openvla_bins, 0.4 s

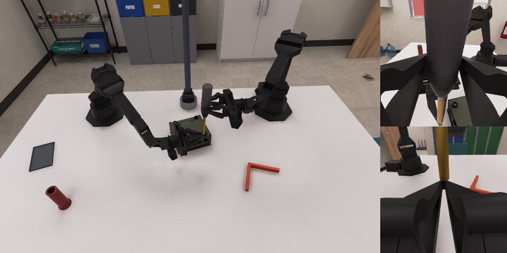R 46 38 883, 96 -12 23, 25 68 -68, 3. L 54 -72 777, -100 10 1, -6 -69 72, 35. Camera 810, -2 -70 -71

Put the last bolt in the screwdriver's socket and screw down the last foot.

128 129 129 127 127 129 2 129 131 131 129 126 130 95
